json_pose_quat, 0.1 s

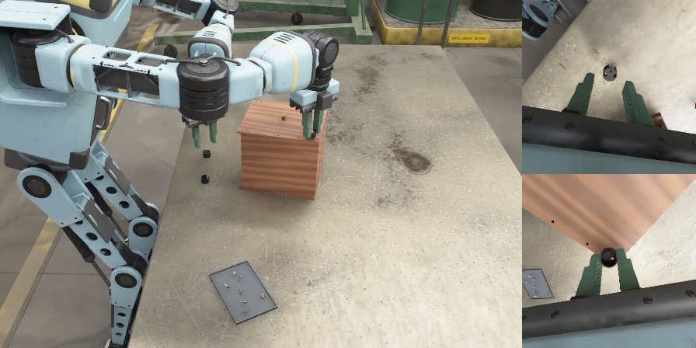R 588 -121 209, 0 0 -100, 78 62 0, 21. L 300 58 54, 0 0 -100, 82 57 0, 40. Base. Camera 491 -1191 881, -2 80 -60, 100 2 0
{"right": {"position": [0.588, -0.121, 0.209], "rotation": [0.001, 0.435, 0.900, 0.001], "gripper": 0.021}, "left": {"position": [0.300, 0.058, 0.054], "rotation": [0.002, 0.465, 0.886, 0.000], "gripper": 0.040}, "base": [0.000, 0.000, 0.000]}

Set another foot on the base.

{"right": {"position": [0.588, -0.121, 0.205], "rotation": [0.001, 0.434, 0.901, 0.001], "gripper": 0.000}}
